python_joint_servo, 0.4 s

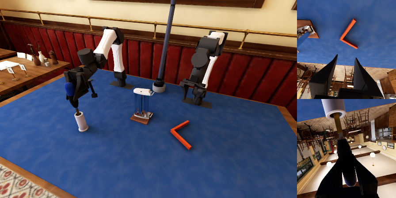R joints 6 2 121 -22 90 0, 558 -251 203, 98 10 -17, -10 100 0, 34. L joints 11 -12 101 66 89 -1, 327 245 188, 41 -10 -91, 22 98 0, 50. Camera 900 226 560, -77 -26 -58, -35 94 4
right.servo_j([0.098, 0.031, 2.103, -0.388, 1.569, -0.003])
right.gripper.move(0.034)
left.servo_j([0.199, -0.208, 1.762, 1.151, 1.559, -0.020])
left.gripper.move(0.050)

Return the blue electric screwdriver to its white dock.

right.servo_j([0.099, 0.101, 2.217, -0.570, 1.570, -0.003])
right.gripper.move(0.024)
